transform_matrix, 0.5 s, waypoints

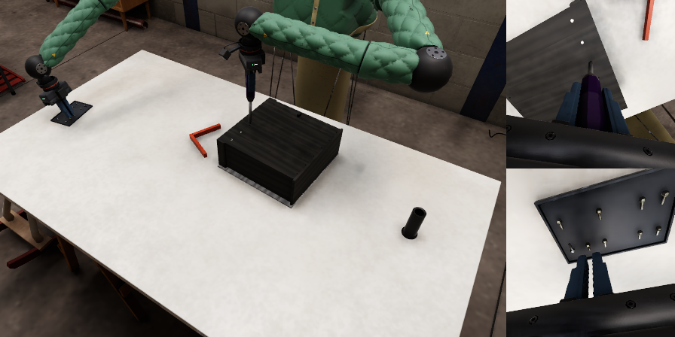R 864 -681 794, -5 29 -96, -99 -17 0, 8. L 627 44 1053, 0 0 -100, -68 -74 0, 27. Base. Camera 1524 628 1758, -59 -38 -71, -54 84 0
right matrix: 0.159 -0.986 -0.049 0.864 -0.942 -0.167 0.290 -0.681 -0.294 0.000 -0.956 0.794; gripper: 0.008
left matrix: 0.735 -0.678 0.002 0.627 -0.678 -0.735 0.000 0.044 0.002 -0.001 -1.000 1.053; gripper: 0.027
base: 0.000 0.000 0.000

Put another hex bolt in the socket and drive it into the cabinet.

right matrix: 0.137 -0.990 -0.046 0.864 -0.931 -0.144 0.335 -0.680 -0.338 -0.003 -0.941 0.776; gripper: 0.009
left matrix: 0.735 -0.678 0.002 0.628 -0.678 -0.735 0.000 0.044 0.002 -0.001 -1.000 1.051; gripper: 0.018
